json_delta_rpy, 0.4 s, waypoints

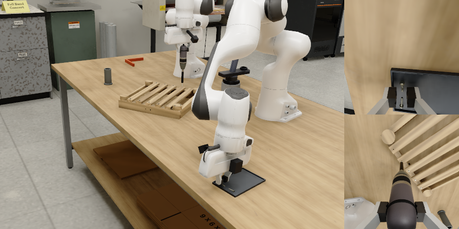R 286 -41 244, 0 1 -100, 100 0 0, 35. L 617 714 25, 10 2 -99, -98 -18 -11, 13. Camera 1286 1488 658, -49 -79 -38, -86 52 3

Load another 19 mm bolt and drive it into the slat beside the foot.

{"right": {"position": {"x": -0.2, "y": 0.0, "z": -1.7}, "grip": 0.00}, "left": {"position": {"x": 0.1, "y": 0.2, "z": -4.5}}}
